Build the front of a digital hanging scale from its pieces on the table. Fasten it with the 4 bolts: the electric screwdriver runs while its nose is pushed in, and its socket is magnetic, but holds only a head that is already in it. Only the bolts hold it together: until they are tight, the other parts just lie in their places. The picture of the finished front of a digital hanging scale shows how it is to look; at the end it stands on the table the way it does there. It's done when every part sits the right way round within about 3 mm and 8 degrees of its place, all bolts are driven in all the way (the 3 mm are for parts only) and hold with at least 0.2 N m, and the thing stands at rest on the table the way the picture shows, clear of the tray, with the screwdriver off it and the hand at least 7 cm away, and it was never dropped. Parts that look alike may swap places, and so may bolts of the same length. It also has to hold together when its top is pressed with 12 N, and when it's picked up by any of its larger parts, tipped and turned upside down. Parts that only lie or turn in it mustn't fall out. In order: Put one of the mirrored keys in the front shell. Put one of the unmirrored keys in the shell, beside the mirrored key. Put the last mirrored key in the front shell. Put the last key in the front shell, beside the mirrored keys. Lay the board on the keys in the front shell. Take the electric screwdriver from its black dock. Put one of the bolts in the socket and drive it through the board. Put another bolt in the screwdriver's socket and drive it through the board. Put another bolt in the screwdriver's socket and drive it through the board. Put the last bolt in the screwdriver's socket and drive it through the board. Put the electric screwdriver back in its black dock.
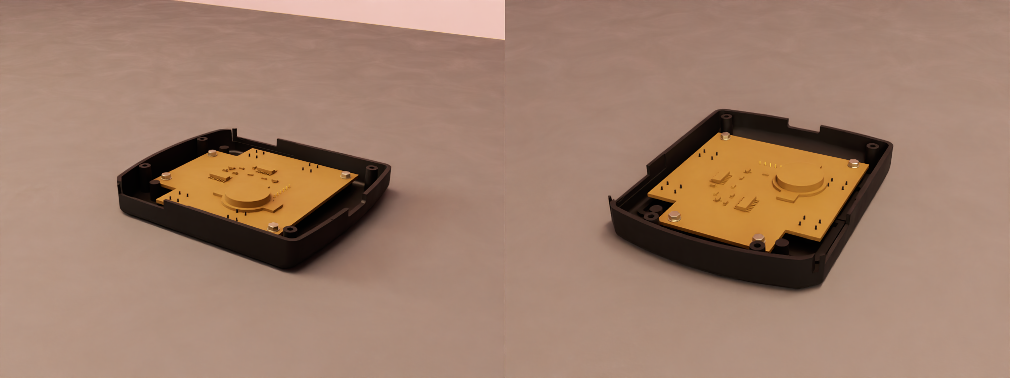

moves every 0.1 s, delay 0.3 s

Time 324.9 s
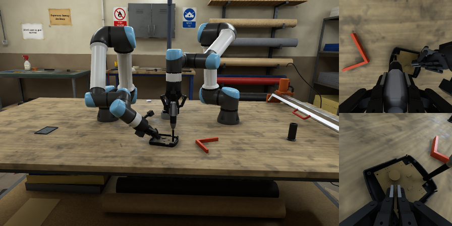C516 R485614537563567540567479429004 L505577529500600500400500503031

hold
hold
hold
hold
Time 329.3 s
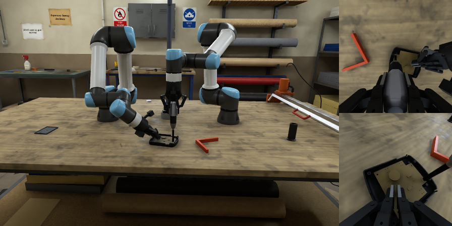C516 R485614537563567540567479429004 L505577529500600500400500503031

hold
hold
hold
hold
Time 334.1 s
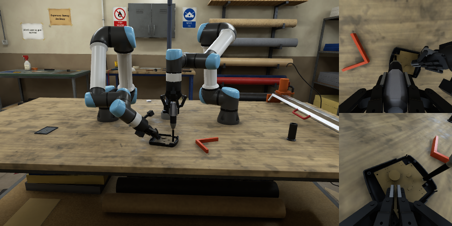C516 R485614537563567540567479429004 L505577529500600500400500503031

R500500500 L500498501
R500499500 L500498501
R500498499
R500497499
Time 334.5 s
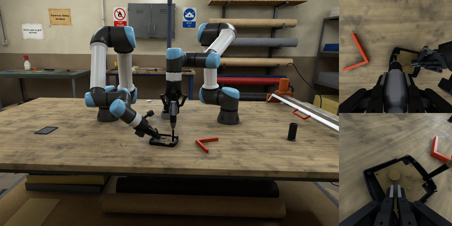C516 R485614537563567540567479429004 L505576529500600500400500503031

R500497500
R500498500
hold
hold
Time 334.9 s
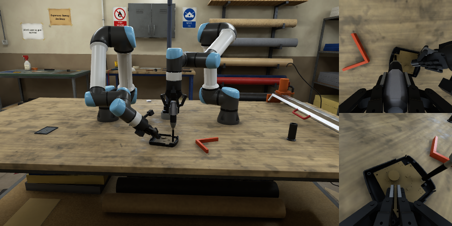C516 R485613537563567539567479429004 L505576529500600500400500503031

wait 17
L499499500
L499499501499500500500
hold
L500499500
hold
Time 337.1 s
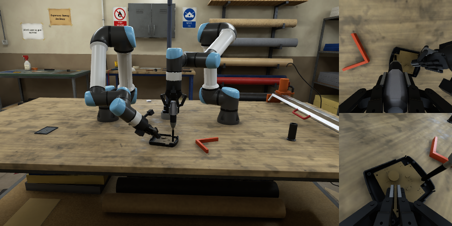C516 R485613537563567539567479429004 L505576529500600500400500503031

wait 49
R500501500
R500503500
R500503500
R500503500
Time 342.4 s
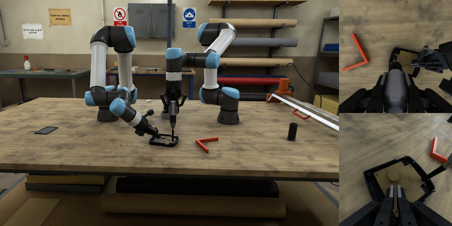C516 R485613537563567539567479429004 L505576529500600499400500503031

R500502500
R500503501
hold
R500504500
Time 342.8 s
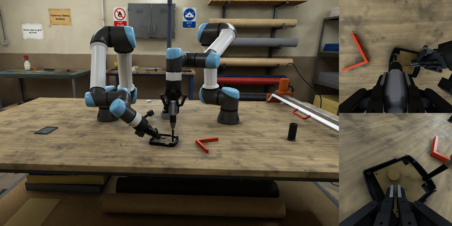C516 R485614537563567539567479429004 L505576529500600499400500503031

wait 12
L500500500
L500503500
L500506500
L500507500
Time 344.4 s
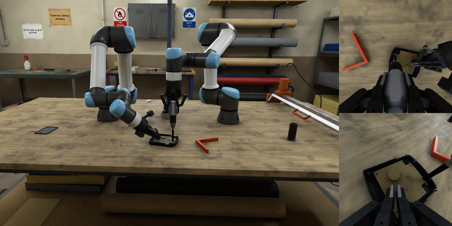C516 R485614537563567540567479429004 L505576529500600499400500503031

hold
L500504500
L500505500
hold
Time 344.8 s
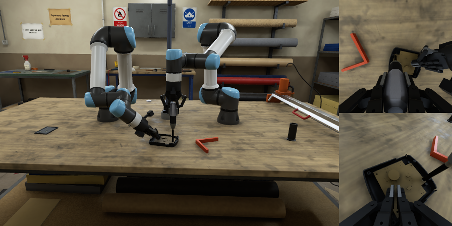C516 R485614537563567540567479429004 L505577529500600499400500503031

L500506500
hold
hold
hold
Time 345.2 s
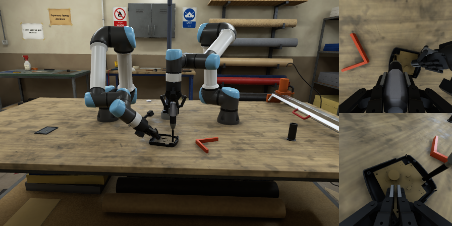C516 R485614537563567539567479429004 L505577529500600500400500503031

hold
L500506501
hold
hold
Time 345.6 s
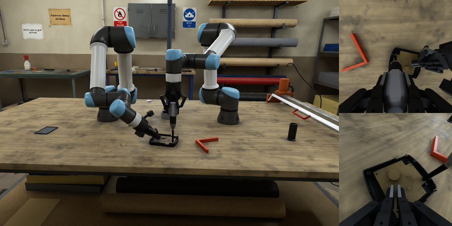C516 R485614537563567539567479429004 L505577529500600500400500503031

L500506500
hold
hold
hold
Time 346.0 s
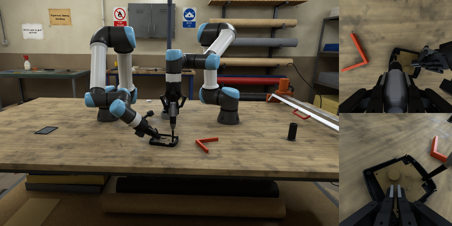C516 R485614537563567539567479429004 L505578529500600499400500503031

L500506500
hold
hold
L500506501
